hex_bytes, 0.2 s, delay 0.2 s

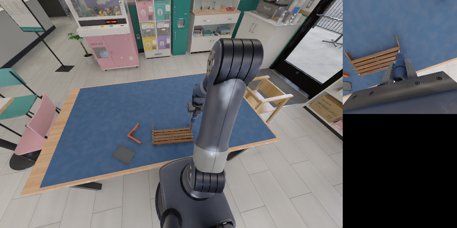R 155 631 457, 1 100 0, 100 0 9, 30. Base. Camera 836, 0 80 60, 100 0 0

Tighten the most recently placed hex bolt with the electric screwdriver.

80180C80A800800800FFE800800800
